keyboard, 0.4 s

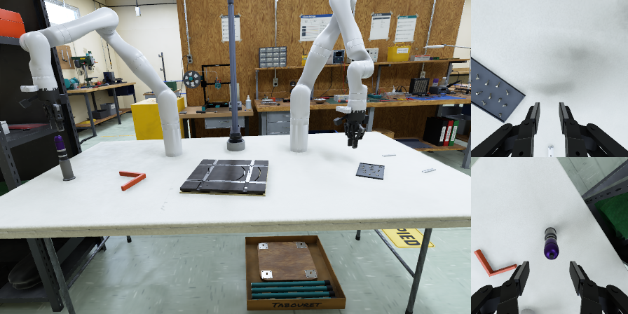R -734 195 1039, 0 100 0, -78 0 63, 62. L 514 344 1131, 0 100 -1, -15 1 99, 30. Camera 430, -1 33 94, 100 4 0

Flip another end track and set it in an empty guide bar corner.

L> d90 w16 q4
